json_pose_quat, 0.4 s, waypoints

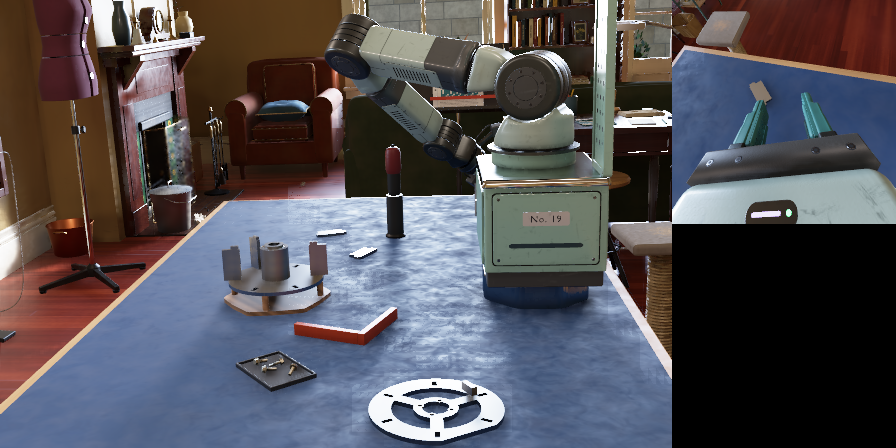R 1 -424 103, -73 -33 -60, -41 91 1, 48. Camera 162 1527 528, 13 -96 -25, -99 -12 -5
{"arm": {"position": [0.001, -0.424, 0.103], "rotation": [0.437, 0.189, -0.874, 0.092], "gripper": 0.048}}

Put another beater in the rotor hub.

{"arm": {"position": [-0.052, -0.508, 0.051], "rotation": [0.411, 0.357, -0.820, 0.179]}}
